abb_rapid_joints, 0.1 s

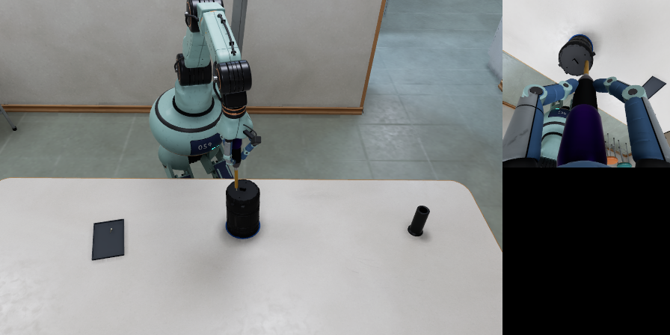R joints 17 22 67 4 84 96, 511 -145 324, -3 2 -100, -40 -92 -1, 21, tips 0 -20 146, 16 9 145, -15 8 145. Torso joints 205. Base. Camera 1317 -610 1109, -63 40 -66, 53 85 1
MoveAbsJ [16.9,21.5,67.1,3.6,83.6,96.4], vmax, fine, tool0;
g_MoveTo 21.3;
Set_thumb [0.0,-20.0,145.9];
Set_index [16.4,9.1,145.3];
Set_middle [-15.0,8.4,145.5];
Set_torso [205.0];
Set_base [0.0,0.0,0.0];

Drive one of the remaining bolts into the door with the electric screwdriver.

MoveAbsJ [16.2,21.7,67.4,4.0,82.9,95.1], vmax, fine, tool0;
g_MoveTo 20.5;
Set_thumb [3.0,11.0,126.9];
Set_index [-20.6,-16.0,110.3];
Set_middle [15.0,-9.6,120.5];
Set_base [0.0,0.1,0.0];
